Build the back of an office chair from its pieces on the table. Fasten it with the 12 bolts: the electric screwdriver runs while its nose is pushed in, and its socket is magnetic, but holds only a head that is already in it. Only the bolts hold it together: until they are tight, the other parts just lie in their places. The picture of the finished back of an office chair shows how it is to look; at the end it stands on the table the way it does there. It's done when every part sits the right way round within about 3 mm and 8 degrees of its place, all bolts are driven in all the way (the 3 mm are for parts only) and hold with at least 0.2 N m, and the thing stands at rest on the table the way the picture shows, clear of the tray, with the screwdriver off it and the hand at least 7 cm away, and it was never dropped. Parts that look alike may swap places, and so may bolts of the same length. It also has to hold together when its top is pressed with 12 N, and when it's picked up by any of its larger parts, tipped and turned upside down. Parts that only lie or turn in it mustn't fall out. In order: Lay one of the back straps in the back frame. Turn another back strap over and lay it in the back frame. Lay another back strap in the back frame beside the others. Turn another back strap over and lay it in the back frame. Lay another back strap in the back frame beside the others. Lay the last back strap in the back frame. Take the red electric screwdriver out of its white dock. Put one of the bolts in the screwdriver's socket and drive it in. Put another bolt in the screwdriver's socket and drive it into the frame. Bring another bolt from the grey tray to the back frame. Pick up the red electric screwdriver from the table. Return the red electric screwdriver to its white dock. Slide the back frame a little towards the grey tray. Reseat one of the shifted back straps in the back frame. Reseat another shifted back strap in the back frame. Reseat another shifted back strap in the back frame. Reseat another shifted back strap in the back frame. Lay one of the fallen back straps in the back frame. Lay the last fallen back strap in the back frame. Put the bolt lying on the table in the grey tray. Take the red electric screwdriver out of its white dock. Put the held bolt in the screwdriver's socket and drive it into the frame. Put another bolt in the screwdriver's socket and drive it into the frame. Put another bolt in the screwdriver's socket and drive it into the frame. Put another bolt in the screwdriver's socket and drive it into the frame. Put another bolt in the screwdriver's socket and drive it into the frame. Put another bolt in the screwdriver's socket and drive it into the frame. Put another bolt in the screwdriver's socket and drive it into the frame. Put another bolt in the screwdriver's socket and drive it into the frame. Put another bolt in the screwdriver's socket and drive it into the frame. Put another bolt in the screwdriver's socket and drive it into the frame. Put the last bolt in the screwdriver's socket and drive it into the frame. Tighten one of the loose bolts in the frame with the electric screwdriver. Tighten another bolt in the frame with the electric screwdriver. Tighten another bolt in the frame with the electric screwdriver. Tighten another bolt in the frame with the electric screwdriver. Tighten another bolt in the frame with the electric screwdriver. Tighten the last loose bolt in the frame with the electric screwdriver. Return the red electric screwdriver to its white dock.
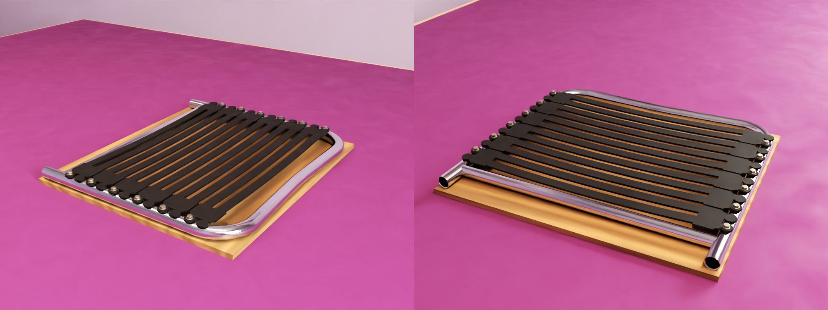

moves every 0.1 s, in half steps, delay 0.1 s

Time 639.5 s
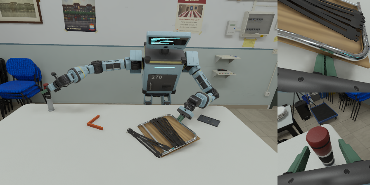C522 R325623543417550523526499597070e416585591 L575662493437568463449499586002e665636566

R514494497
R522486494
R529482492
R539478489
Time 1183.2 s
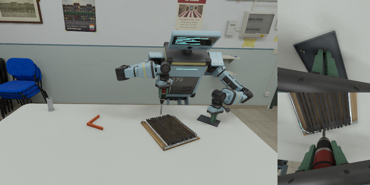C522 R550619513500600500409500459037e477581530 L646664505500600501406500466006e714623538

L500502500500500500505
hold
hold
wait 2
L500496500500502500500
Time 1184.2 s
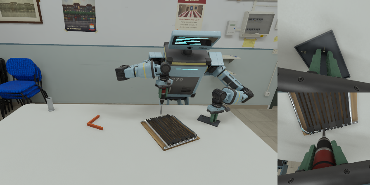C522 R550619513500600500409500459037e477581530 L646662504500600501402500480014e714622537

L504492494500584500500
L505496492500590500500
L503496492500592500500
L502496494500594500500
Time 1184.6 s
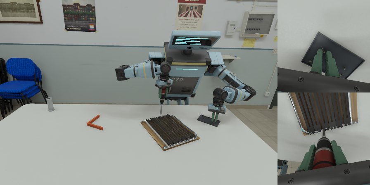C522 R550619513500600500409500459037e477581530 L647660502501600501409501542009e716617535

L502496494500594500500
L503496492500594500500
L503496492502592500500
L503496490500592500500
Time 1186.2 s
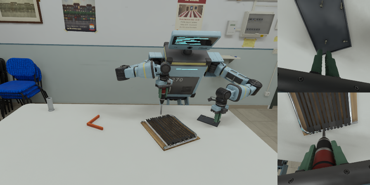C522 R550619513500600500409500459037e477581530 L648658496500600499594501534009e718602529

L500500500500500500500
hold
hold
hold
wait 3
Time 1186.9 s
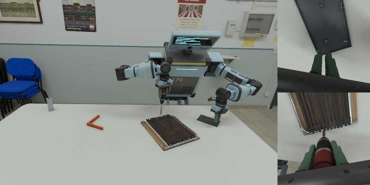C522 R550619513500600500409500459037e477581530 L648658496500600499594501534009e718602529

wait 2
L500500502
L498506504
L498512506500498500500
L497520510500496500500
L497524512500494500500
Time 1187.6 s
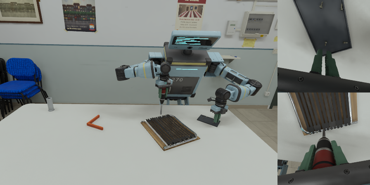C522 R550619513500600500409500459037e477581530 L648659497500600499594501535009e718603529

L499524510
L501520508500498500500
L500512504500498500500
L498506500
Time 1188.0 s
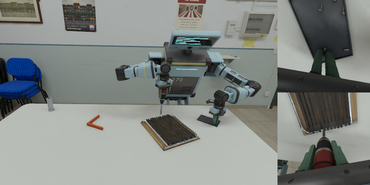C522 R550619513500600500409500459037e477581530 L647664499500600499593500537009e718605530

L498504500
hold
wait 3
L500504500500500502497
R500498500 L498502500
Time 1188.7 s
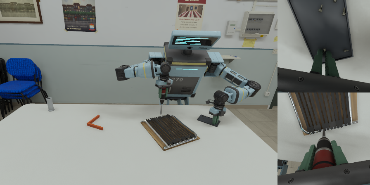C522 R550619513500600500409500459037e477581530 L647664499500600499593501538006e718605530

L500500500500500500497
hold
hold
hold
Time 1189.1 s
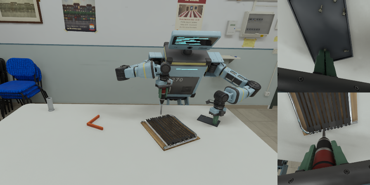C522 R550619513500600500409500459037e477581530 L647664499500600499593501538001e718605530

L500502500
hold
hold
L500502500500500500505
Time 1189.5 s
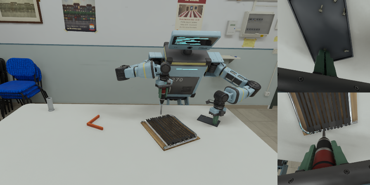C522 R550619513500600500409500459037e477581530 L647664499500600499593501538001e718605530

hold
hold
hold
hold
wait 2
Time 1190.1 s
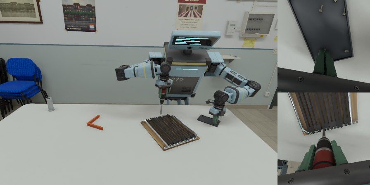C522 R550619513500600500409500459037e477581530 L647664499500600499593501538002e718605530

hold
hold
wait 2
Le498512504
hold
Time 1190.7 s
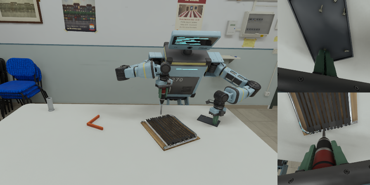C522 R550619513500600500409500459037e477581530 L647664499500600499593501538002e718605530

hold
hold
hold
hold
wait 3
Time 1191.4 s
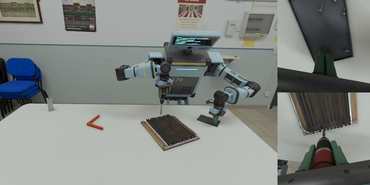C522 R550619513500600500409500459037e477581530 L647664499500600499593501538002e718607531

hold
hold
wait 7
R498502498
R496506496
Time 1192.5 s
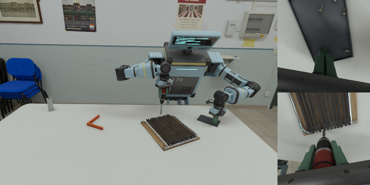C522 R550619513500600500409500459037e477581530 L647664499500600499593501538002e718607531

R496508496
R498508498
R500506498
R500502500
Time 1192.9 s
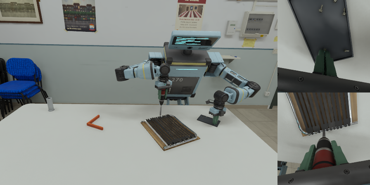C522 R549621512500600500409500459037e476582531 L647664499500600499593501538002e718607531

hold
hold
hold
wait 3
R502500500
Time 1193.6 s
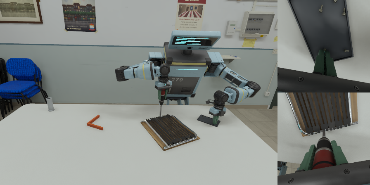C522 R549622512500600500409500459037e476582531 L647664499500600499593501538002e718607531

R506500502
R506500504
R502500502
R500502500
